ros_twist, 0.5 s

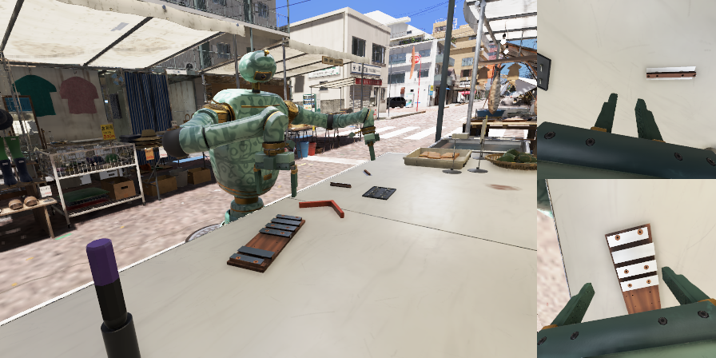R 486 -331 122, 0 0 -100, 97 26 0, 105. L 504 412 102, 20 0 -98, -33 94 -7, 29. Base. Camera 1010 -954 374, -64 72 -25, 76 65 -5

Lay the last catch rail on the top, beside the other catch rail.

right_twist: {linear: {x: 0.000, y: 0.000, z: 0.000}, angular: {x: 0.00, y: 0.00, z: 0.00}}
right_gripper: {position: 0.105}
left_twist: {linear: {x: 0.000, y: 0.001, z: 0.000}, angular: {x: 0.00, y: 0.00, z: 0.00}}
left_gripper: {position: 0.029}
cmd_vel: {linear: {x: -0.072, y: 0.117}, angular: {z: -0.006}}
